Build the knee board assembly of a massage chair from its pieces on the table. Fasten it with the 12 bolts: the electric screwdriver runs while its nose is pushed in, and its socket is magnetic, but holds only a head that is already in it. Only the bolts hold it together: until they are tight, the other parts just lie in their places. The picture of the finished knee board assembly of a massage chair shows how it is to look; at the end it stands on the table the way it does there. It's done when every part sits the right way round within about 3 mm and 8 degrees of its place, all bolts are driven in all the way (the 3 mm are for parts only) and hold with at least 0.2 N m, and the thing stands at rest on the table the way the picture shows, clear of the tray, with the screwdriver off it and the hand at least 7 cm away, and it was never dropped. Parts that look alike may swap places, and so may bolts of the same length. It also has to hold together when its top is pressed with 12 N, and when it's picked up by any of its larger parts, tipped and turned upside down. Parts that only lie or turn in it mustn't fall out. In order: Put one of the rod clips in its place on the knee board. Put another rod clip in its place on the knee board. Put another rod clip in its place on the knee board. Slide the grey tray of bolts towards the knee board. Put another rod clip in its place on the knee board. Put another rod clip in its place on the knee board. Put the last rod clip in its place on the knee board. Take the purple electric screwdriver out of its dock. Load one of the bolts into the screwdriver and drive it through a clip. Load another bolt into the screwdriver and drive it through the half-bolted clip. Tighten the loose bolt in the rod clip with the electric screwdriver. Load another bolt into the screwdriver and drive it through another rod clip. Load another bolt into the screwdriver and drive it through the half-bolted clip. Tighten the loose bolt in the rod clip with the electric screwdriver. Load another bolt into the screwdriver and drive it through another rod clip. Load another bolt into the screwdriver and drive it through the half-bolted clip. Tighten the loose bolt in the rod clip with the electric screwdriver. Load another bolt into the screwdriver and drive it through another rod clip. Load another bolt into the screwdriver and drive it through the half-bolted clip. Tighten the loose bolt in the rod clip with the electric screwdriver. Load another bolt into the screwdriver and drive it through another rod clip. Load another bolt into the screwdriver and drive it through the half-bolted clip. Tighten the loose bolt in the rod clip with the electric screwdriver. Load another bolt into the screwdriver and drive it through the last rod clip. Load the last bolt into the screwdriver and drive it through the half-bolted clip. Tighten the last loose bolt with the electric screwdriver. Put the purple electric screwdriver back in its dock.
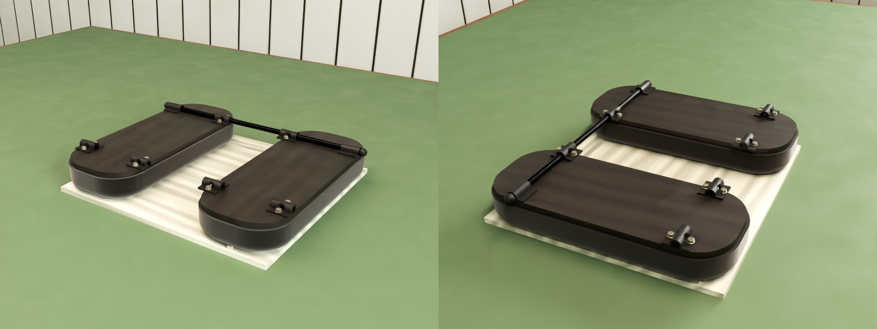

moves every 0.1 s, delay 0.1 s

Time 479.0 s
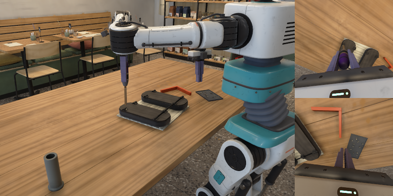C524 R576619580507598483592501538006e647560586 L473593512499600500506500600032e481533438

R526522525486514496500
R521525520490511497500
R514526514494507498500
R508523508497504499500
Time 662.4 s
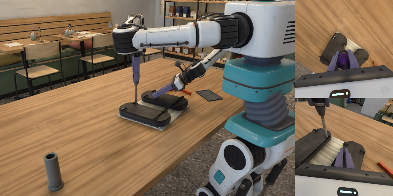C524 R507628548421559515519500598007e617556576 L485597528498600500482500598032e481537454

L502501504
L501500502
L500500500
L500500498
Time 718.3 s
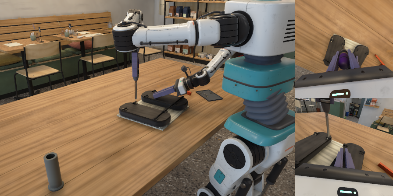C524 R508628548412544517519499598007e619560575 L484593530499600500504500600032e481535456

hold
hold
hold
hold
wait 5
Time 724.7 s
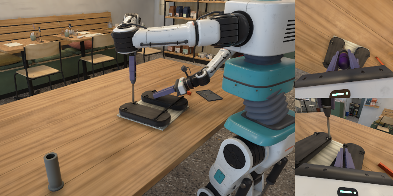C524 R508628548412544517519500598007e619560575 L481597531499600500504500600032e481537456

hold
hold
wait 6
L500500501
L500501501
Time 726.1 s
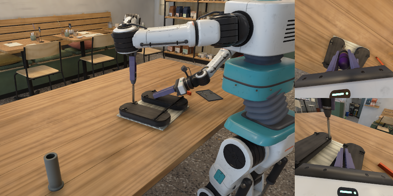C524 R508628548412544517519499598007e619560575 L481598531498600500504500600032e481537456

L501500501
L501500499
L500500497
L499500497
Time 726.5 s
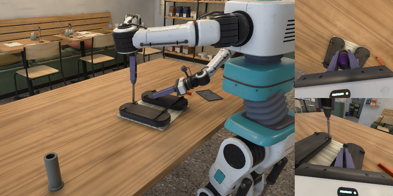C524 R508628548412544517519500598007e619560575 L481598531498600501504500600032e481537456

L498500499
L498500501
L497500502
hold
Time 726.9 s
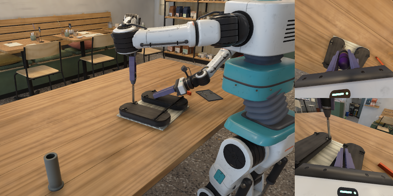C524 R508628548412544517519500598007e619560575 L481598531499600500504500600032e481537456

L499500502
L501500502
L502501502
hold
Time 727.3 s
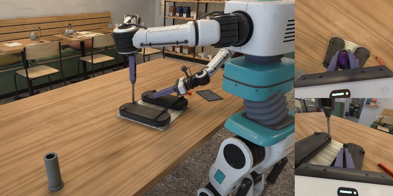C524 R508628548412544517519499598007e619560575 L481598531498600499504501600032e481537457

hold
L500500500
hold
hold
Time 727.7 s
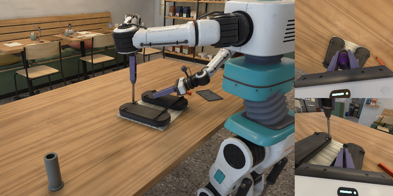C524 R508628548412544517519499598007e619560575 L481598531498600500504500600032e481537457

L500500500
hold
hold
hold
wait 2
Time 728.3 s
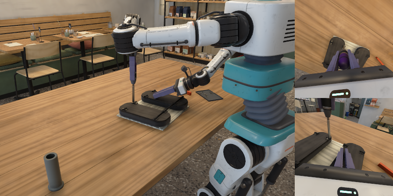C524 R508628548412544517519499598007e619560575 L481598531498600500504500600032e481537456

hold
hold
hold
hold
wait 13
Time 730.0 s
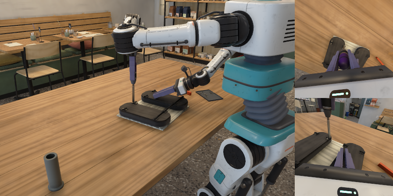C524 R508628548412544517519499598007e619560575 L481598531498600500504500600032e481537456

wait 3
L500501500
L500502500
L500504501
L499505501
hold
hold
L500504501
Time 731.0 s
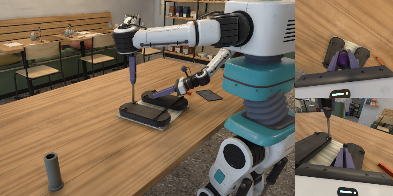C524 R508628548412544517519499598007e619560575 L481598531499600500504500600032e481537457

hold
L499505501
hold
hold
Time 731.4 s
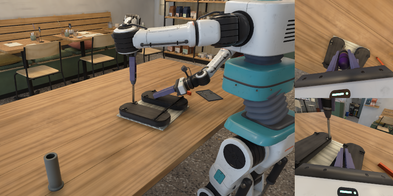C524 R508628548412544517519499598007e619560575 L481598531499600500504501600032e481538457

L500504500
hold
hold
hold
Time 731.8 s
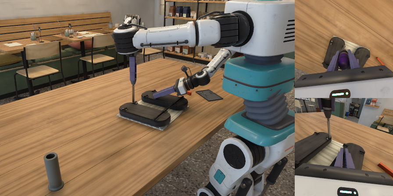C524 R508628548412544517519499598007e619560575 L481598531498600500504500600032e481538457

hold
L499505500
hold
hold
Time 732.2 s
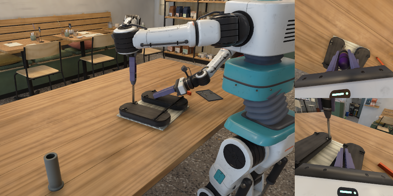C524 R508628548412544517519499598007e619560575 L481598531499600500504500600032e481538457

hold
hold
L500505500
hold
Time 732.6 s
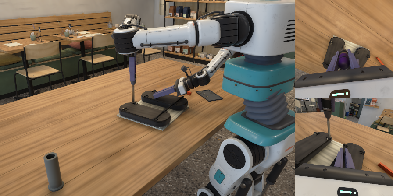C524 R508628548412544517519499598007e619560575 L481599531498600500504500600032e481538457

hold
hold
hold
hold
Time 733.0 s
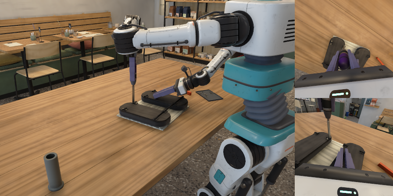C524 R508628548412544517519499598007e619560575 L481599531498600500504500600032e481538456

L500505501
hold
hold
hold
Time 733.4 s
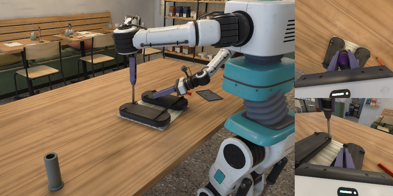C524 R508628548412544517519499598007e619560575 L481599531498600500504500600032e481538457

L499505500
hold
hold
hold
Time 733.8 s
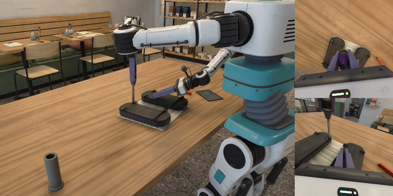C524 R508628548412544517519499598007e619560575 L481599531498600500504500600032e481538457

L500505500
hold
hold
hold
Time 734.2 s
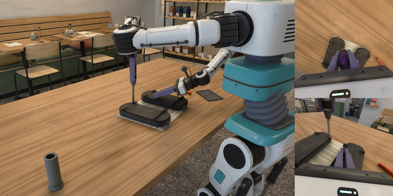C524 R508628548412544517519499598007e619560575 L481599531498600500504500600032e481538457

hold
hold
hold
hold
